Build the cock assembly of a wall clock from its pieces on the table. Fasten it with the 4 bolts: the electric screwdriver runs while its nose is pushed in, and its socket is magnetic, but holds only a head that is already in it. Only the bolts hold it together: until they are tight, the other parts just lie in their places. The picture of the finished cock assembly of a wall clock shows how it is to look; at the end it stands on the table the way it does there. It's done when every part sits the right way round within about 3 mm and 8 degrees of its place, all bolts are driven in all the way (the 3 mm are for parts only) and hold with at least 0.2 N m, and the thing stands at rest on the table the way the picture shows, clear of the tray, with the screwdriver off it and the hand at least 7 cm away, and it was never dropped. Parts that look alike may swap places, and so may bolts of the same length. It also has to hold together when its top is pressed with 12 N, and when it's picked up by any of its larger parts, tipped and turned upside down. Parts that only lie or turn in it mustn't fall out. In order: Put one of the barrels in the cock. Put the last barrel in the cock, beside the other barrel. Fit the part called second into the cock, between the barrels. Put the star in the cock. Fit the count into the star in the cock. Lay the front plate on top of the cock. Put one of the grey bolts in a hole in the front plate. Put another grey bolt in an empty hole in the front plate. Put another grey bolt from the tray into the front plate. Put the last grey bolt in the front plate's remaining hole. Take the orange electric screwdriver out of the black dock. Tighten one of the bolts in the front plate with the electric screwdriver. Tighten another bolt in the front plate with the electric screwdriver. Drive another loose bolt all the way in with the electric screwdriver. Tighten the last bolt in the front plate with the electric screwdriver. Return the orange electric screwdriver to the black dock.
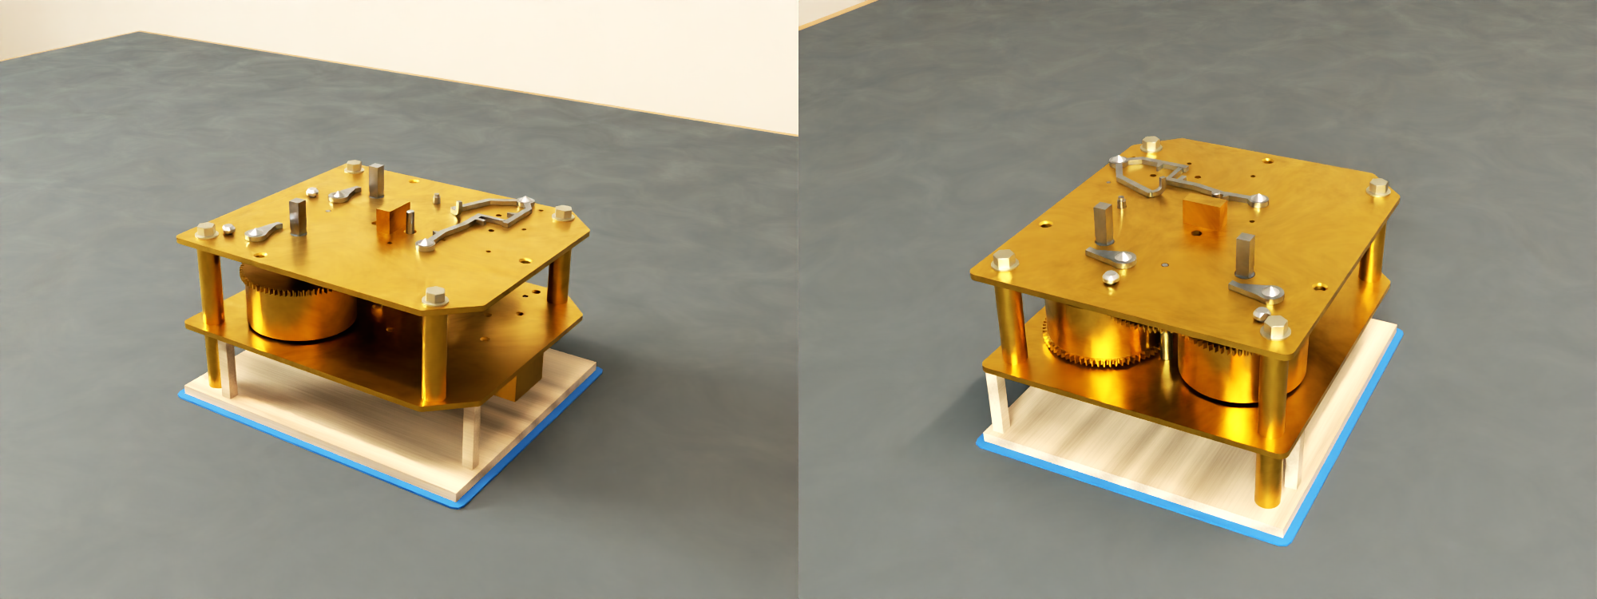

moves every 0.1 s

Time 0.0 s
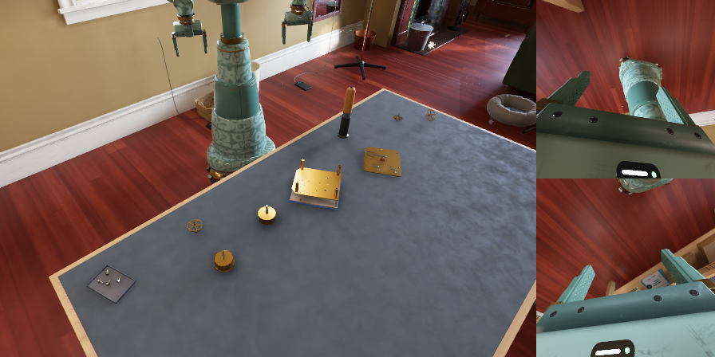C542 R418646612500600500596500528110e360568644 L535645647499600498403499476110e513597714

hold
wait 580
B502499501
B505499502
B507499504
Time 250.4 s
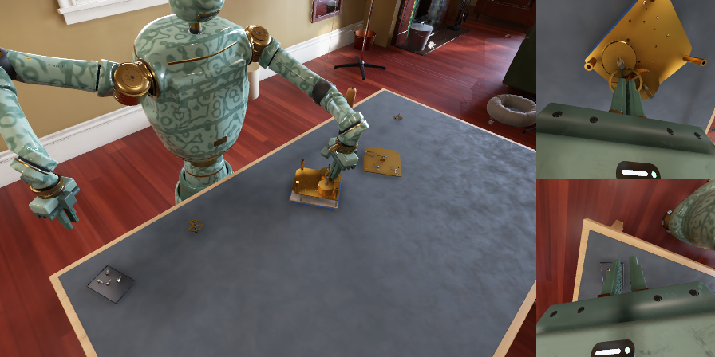C542 R363681401501600501522499598014e331588454 L560694467485599508467488593003e554650533

L500499501499500500500
hold
hold
hold
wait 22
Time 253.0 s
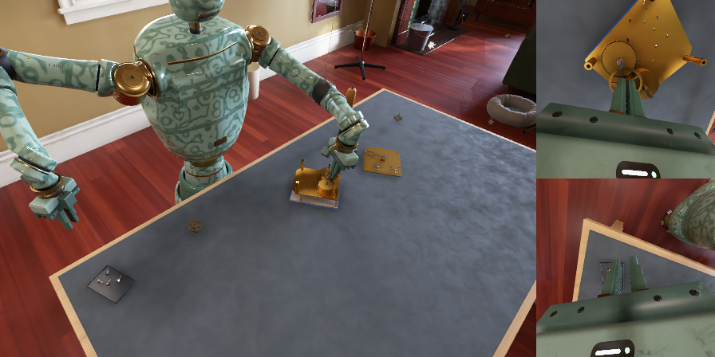C542 R363681401501600501522499598014e331588454 L560694467484599507467488594003e554651533

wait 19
L499500500500501501500
L497501501499503501500e497505500
L497502501499504501500
L497503501
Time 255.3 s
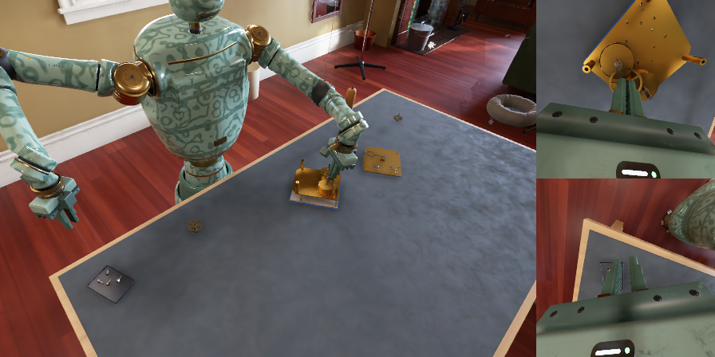C542 R363681401501600501522499598014e331588454 L559694467483598506470489595003e553652533

L498503501
L499503501
L500502500
hold
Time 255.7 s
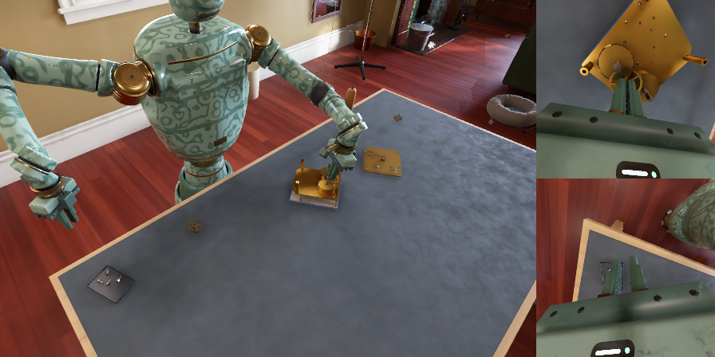C542 R363681401501600501522499598014e331588454 L559696467483598507471489595003e553653533

hold
L500500500
hold
L500499501
L499499501499500498500
L498501501498500495500
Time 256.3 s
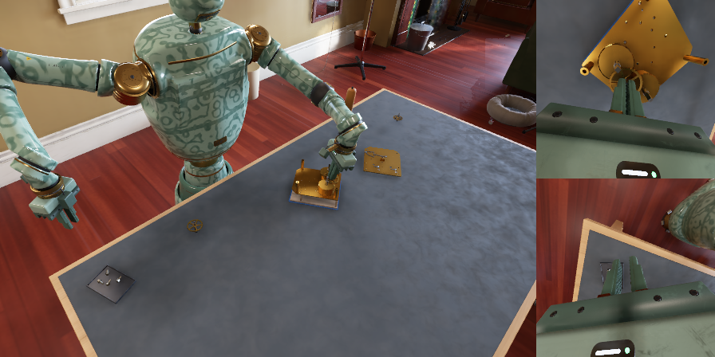C542 R363681401501600501522499598014e331588454 L559696467484599506471489595003e553653534

L498501501498500495500
hold
hold
hold
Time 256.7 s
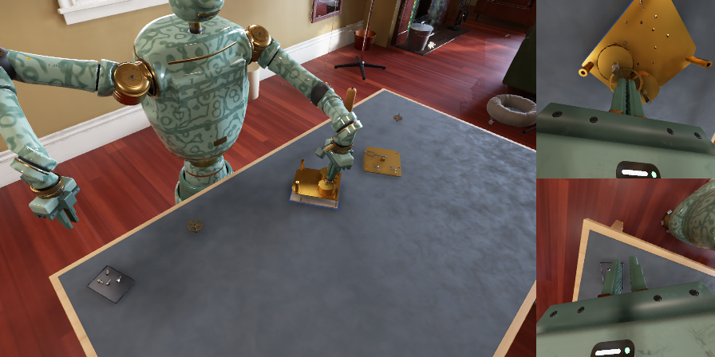C542 R363681401501600501522499598014e331588454 L558696467489599504470492595003e553654535

hold
hold
hold
hold
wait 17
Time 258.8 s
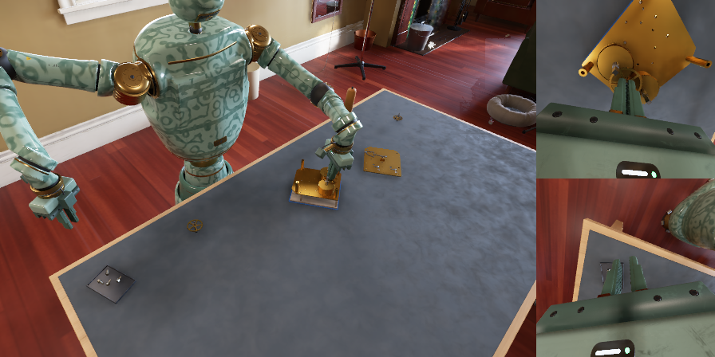C542 R363681401501600501522499598014e331588454 L558696467489599505470492595003e553654535

hold
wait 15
L499500500500500499500
L499500500499501498500
L499500500499501497500
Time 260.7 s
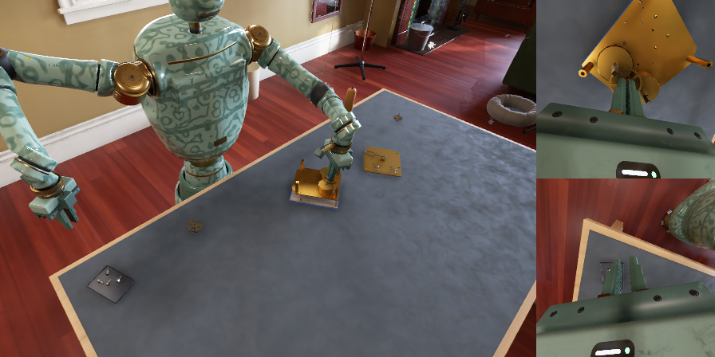C542 R363681401501600501522499598014e331588454 L558696467491599504471493595003e553654535

L500501500499501497500
L499501500499501497500
L499501501498501497500
L499501501498501498500
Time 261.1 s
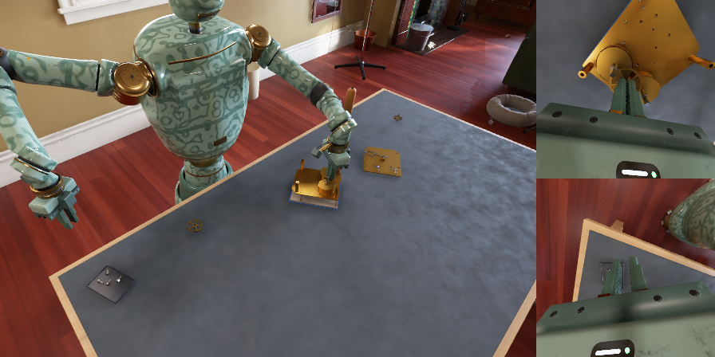C542 R363681401501600501522499598014e331588454 L558696467495600502472497596003e553655536

L499501500499501498500
L499501500499500498515
L500501500499500499511
hold
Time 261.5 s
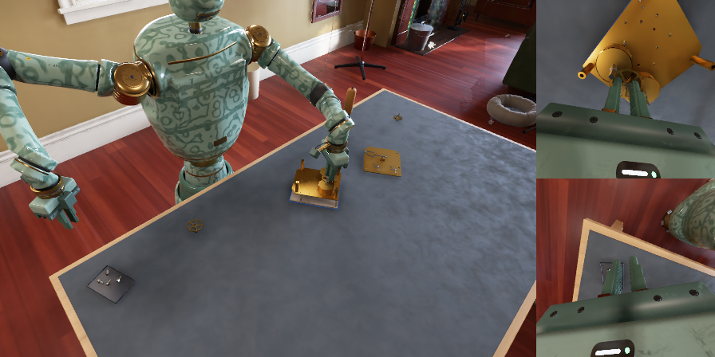C542 R363681401501600501522499598014e331588454 L558696467497600501472498596014e552656537

hold
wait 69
L500499500
L500491501
L500479501
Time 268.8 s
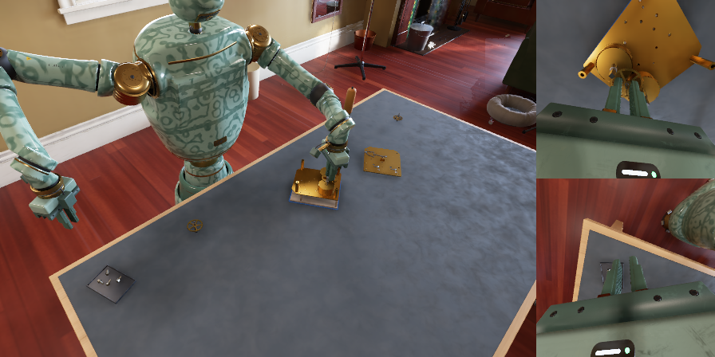C542 R363681401501600501522499598014e331588454 L558695467497600501472498596014e553655537

L502470501
L505467501500499500500
L514470506501497500500
L527476514501494500505
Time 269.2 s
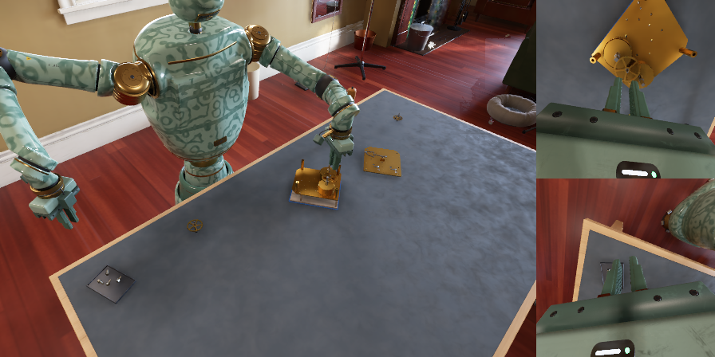C542 R363681401501600501522499598014e331588454 L561682468498600501471498596014e558646537

L537480520500492500500e510487515
L544480523500491500509
L546482525500491500500
L546484526500491500505
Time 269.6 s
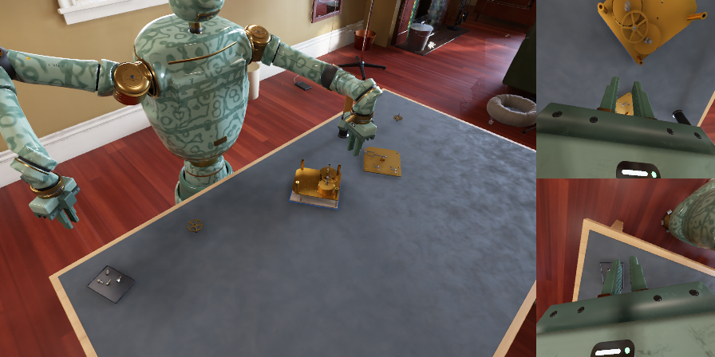C542 R363681401501600501522499598014e331588454 L578674478497600501459498591023e562640544

L545486529500490500500
L545487533500490500500
L543488535500490499500e505493517
L541490535500490499500
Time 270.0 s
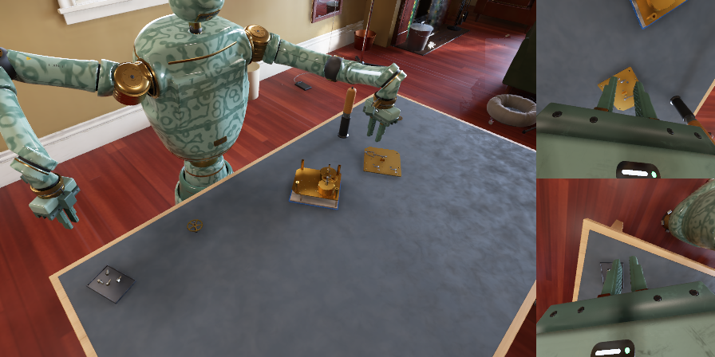C542 R363681401501600501522499598014e331588454 L597669491497600500446498584028e565635551

L539493537500490499500
L537495540500490499500
L535499543500490499500
L534502544500490500500
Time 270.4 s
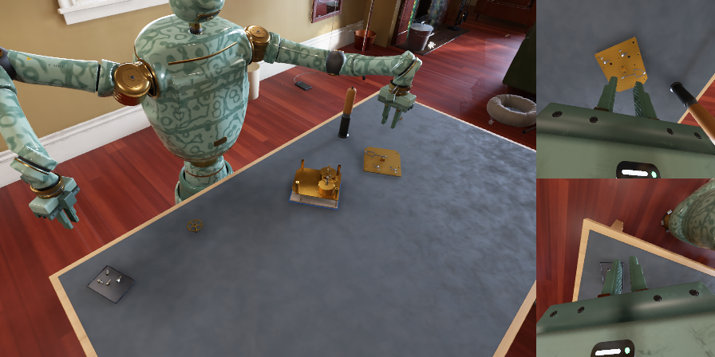C542 R363681401501600501522499598014e331588454 L613667508497600499434499575028e566633558

L532505545500490500500
L529508546501490499500
L527509547501490499500
L528508548500490499500
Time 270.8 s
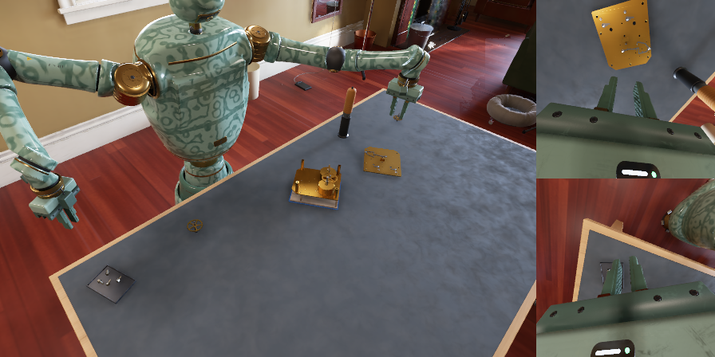C542 R363681401501600501522499598014e331588454 L626670527497600499424498565028e566631564

L526508547500490499500
L522509545500491499500
L517508536500493499500
L511505524500495499500
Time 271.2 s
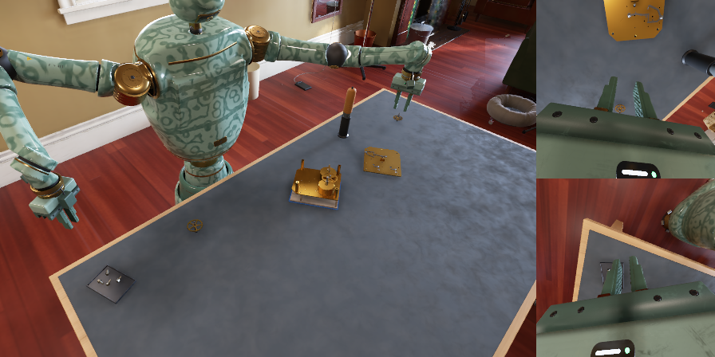C542 R363681401501600501522499598014e331588454 L635673546497600498416499554028e567629566

L506502512
hold
hold
hold
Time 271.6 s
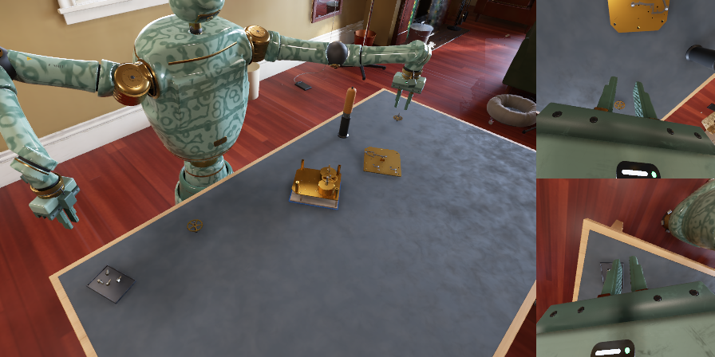C542 R363681401501600501522499598014e331588454 L637674549498600498415499552028e567628566

hold
hold
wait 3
B500505500
B500516501
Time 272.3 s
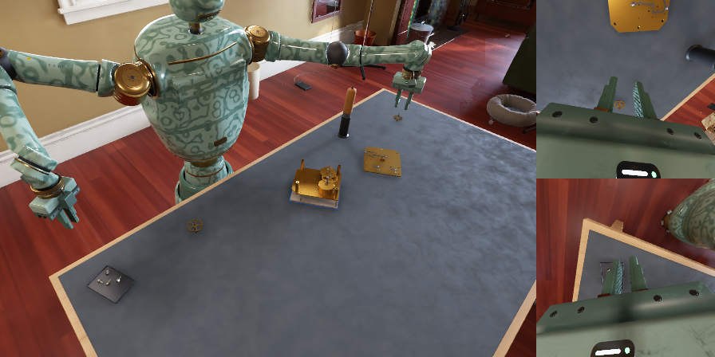C542 R364681401501600501522499598014e332588454 L637674549498600498415499552028e568628567

B501528501
L503502503 B501538501
B501546501
B502550502
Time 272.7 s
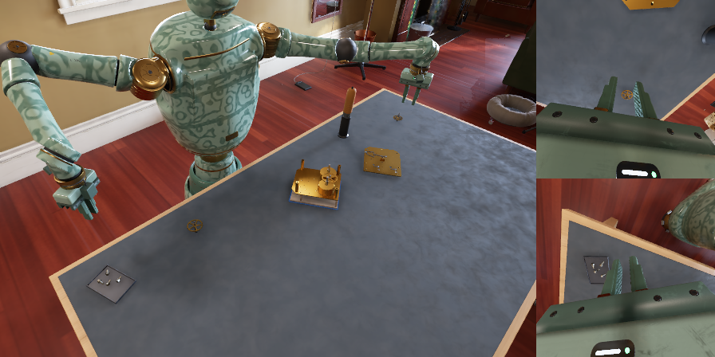C542 R376681411501600501522499598014e344588464 L649674559498600498415499552028e579628577

B502549502
B501546502
B501539501
B501528501
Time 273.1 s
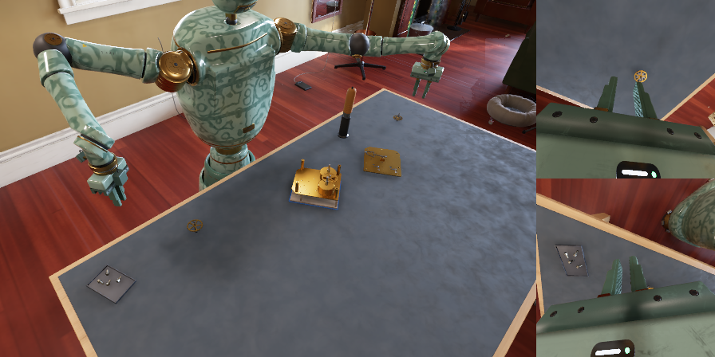C542 R392680423501600501521499598014e359588475 L664674573498600498414499552028e594628590

B500515500
hold
hold
hold
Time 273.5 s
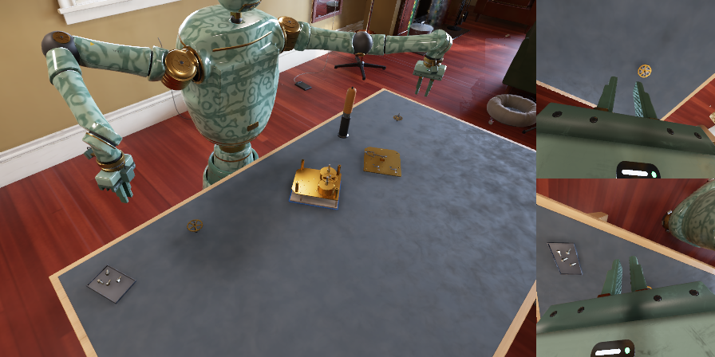C542 R394681425501600501521499598014e362588478 L667674575498600498414499552028e596628592

hold
hold
hold
hold
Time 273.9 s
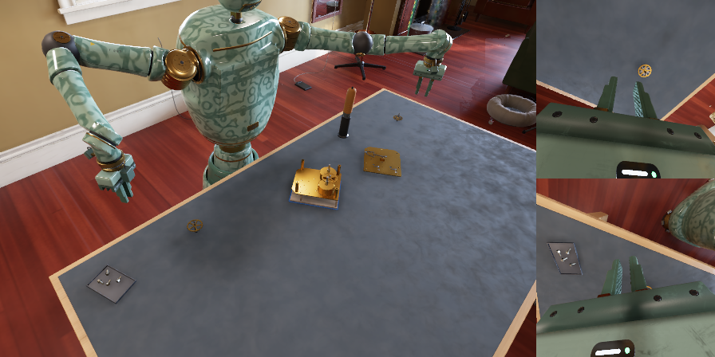C542 R394681425501600501521499598014e362588478 L667674575498600498414499552028e596628592

hold
hold
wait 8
L499500501
L494503506
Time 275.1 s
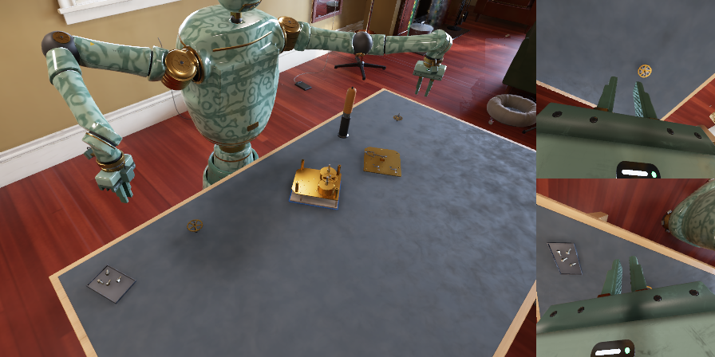C542 R394681425501600501521499598014e361588478 L667674575498600498414499552028e596628593

L486508513
L482518518
L483528519
L485536516
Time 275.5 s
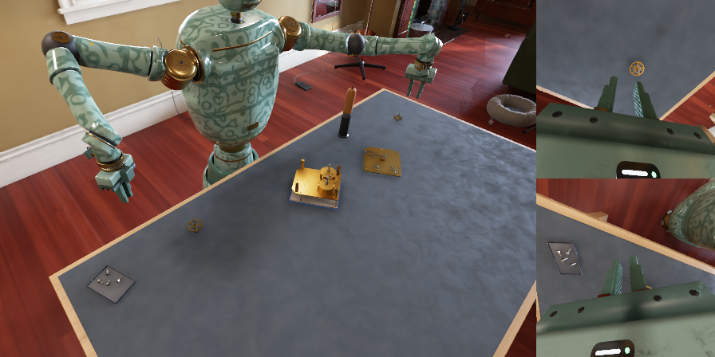C542 R394681425501600501521499598014e361588478 L660681582498600499414499552028e593634607

L486539513
L488532510500501500500
L492521506
L495510502
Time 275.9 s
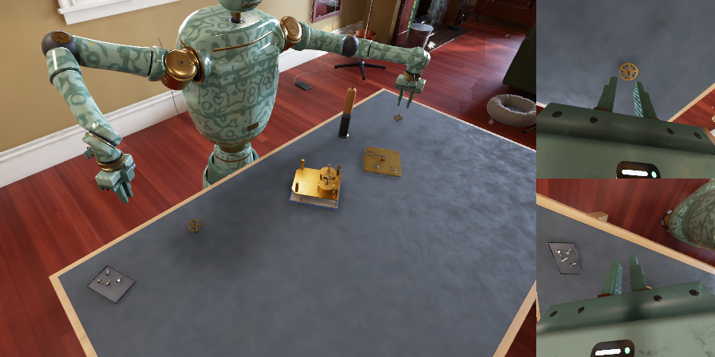C542 R394681425501600501521499598014e361588478 L656695586498600499415499552028e589638614

hold
hold
L500500501
hold
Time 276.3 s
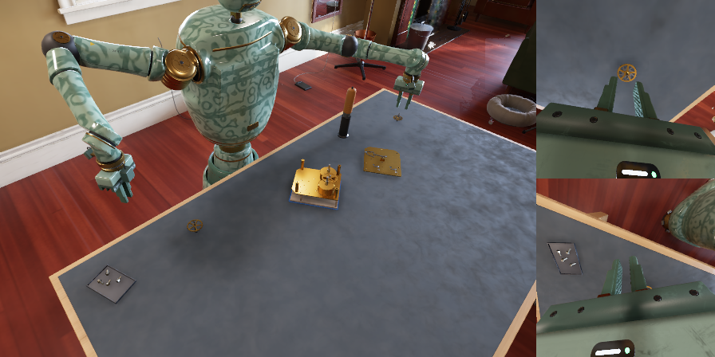C542 R394681425501600501521499598014e361588478 L655696586498600499415499552028e589639615

hold
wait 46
L500500500500500500494
L499504501
L498512503500500500496
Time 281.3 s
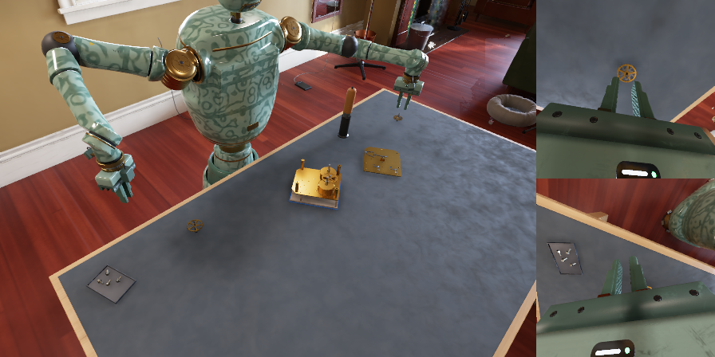C542 R394681425501600501521499598014e361588478 L655697586498600499415499552018e589639615

L499517503
L500517502500500500497
L500514501
L499511501
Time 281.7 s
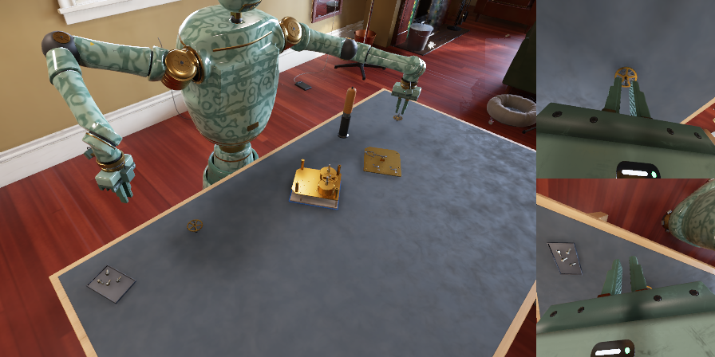C542 R394681425501600501521499598014e361588478 L655704587498600499415499552015e588641614

L499508500
hold
hold
L500499501500500499485
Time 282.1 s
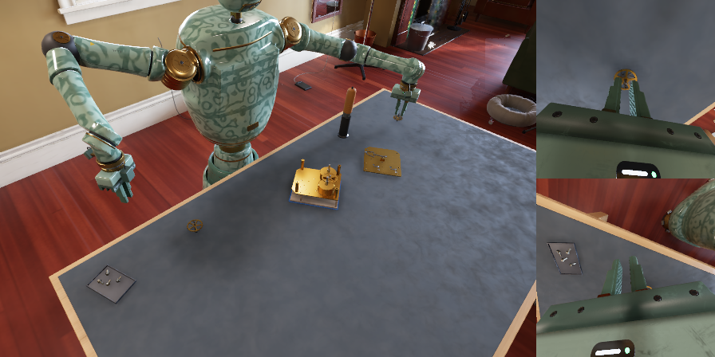C542 R394681425501600501521499598014e361588478 L655706587498600499415499552015e588642613

hold
hold
hold
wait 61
L500498500
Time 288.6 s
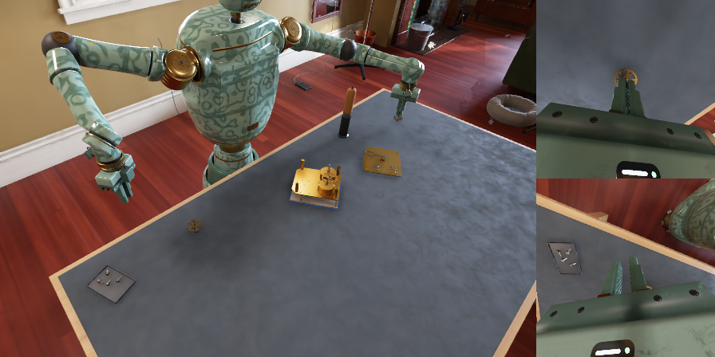C542 R394681425501600501521499598014e361588478 L655706587499600499415500552003e588642614

L500488499
L500477498
L499466492
L498459484499499501500
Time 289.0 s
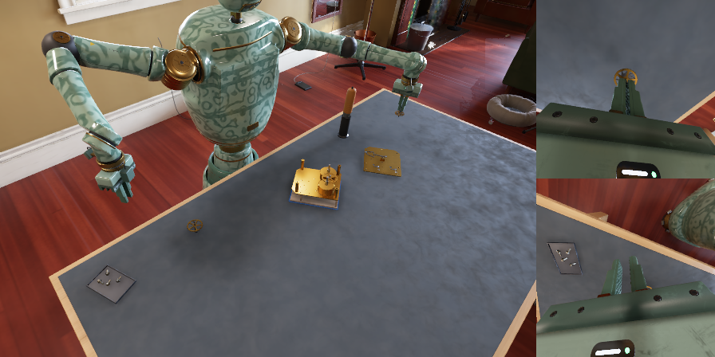C542 R394681425501600501521499598014e361588478 L655697586499600499415500552003e588639615

L498455478
L497453475500499501500
L497453475500499500500
L498452475500499500500
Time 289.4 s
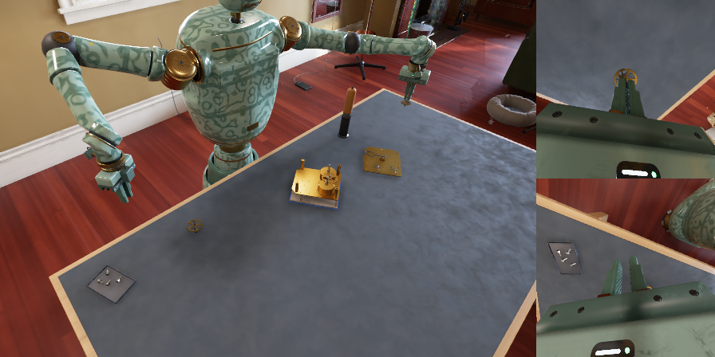C542 R394681425501600501521499598014e361588478 L654677576499600498414500551003e591634612

L497453474500499500500
L495455472
L492457470500498501500
L488460467
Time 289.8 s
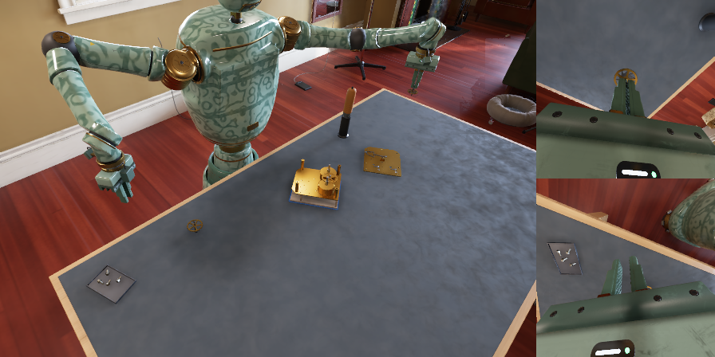C542 R394681425501600501521499598014e362588478 L651658564499600499413500549003e595627603

L484464463500499500500e506476484
L479469461500499500500e504473487
L474475462500498500500e502474490
L469480463
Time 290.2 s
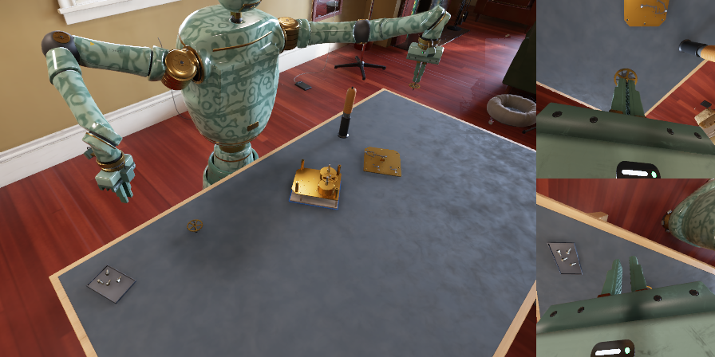C542 R394681425501600501521499598014e361588478 L643645548499600499412500548003e597616597

L467487463500498501500
L467492461
L465495462499499501500e501488486
L462496462499499501500
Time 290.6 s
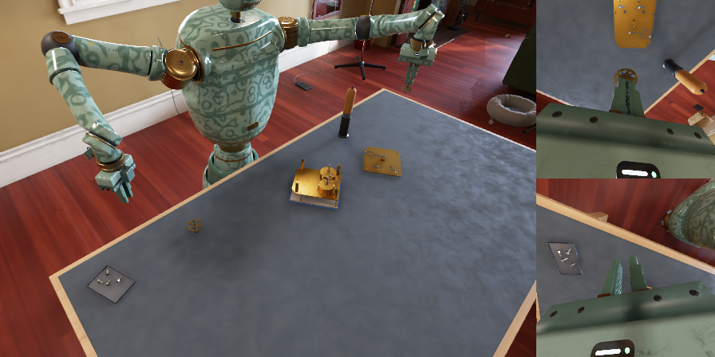C542 R394681425501600501521499598014e361588478 L629641532499600499411499546003e597611591

L461497463
L461500462500499500500
L461500461500498500500
L460500461
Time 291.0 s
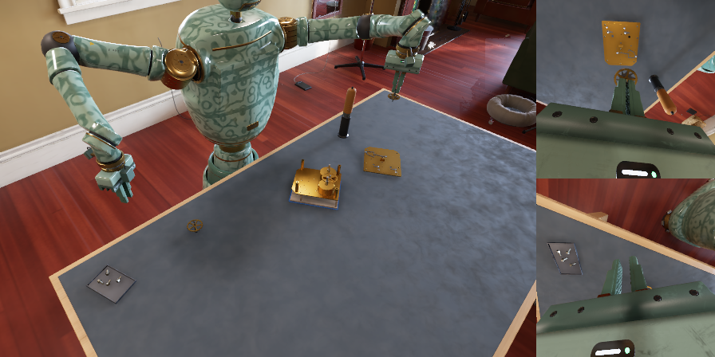C542 R394681425501600501521499598014e361588478 L612640516499600500410499544003e597608582

L459501462499499501500
L460503462499499501500
L461507463
L461509463500499500500
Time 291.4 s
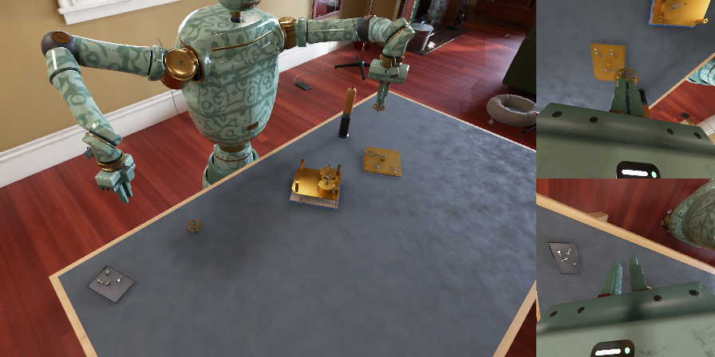C542 R394681425501600501521499598014e361588478 L595642500498600500409499542003e595606568

L461512466e491506466
L460514468499499500500
L460518469
L460520470499499500500
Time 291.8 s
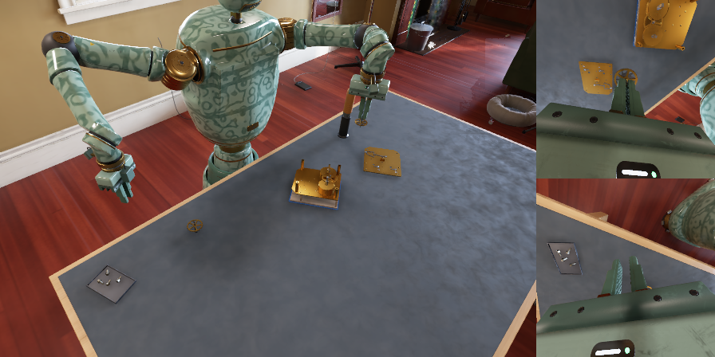C542 R394681425501600501521499598014e362588478 L578648486499600500409499541003e590608554

L462523472e485517469
L464523473500499501500
L465524474500499501500
L465525473499499500500
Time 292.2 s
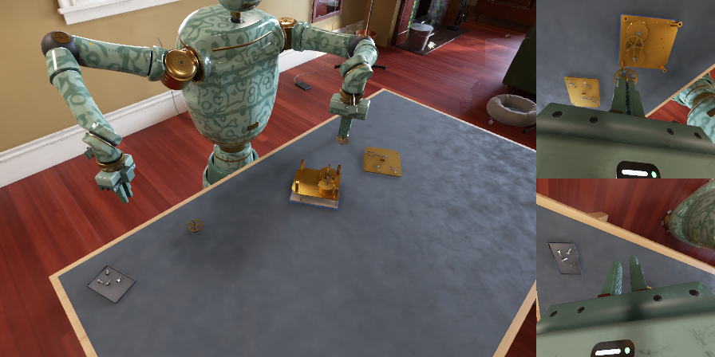C542 R394681425501600501521499598014e361588478 L562658475498600501408498539003e582614540

L463525472499499500500
L461525472499499500500e472519470
L463524473
L467523477499499500500
